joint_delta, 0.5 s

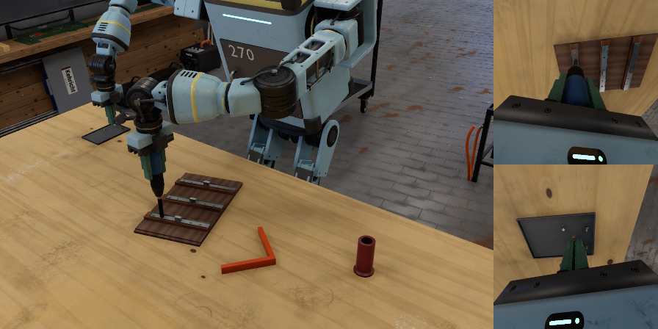R joints 38 99 -68 108 -96 42 94, 243 -562 43, 0 1 -100, -99 -16 0, 2. L joints 95 8 -86 71 78 -88 -27, 529 4 162, 0 0 -100, -100 0 0, 35. Torso joints 472. Base. Camera 1262 930 836, -66 -56 -50, -63 78 -3

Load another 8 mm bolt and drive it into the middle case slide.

R521471567579528591259498 L498499499497499502498465
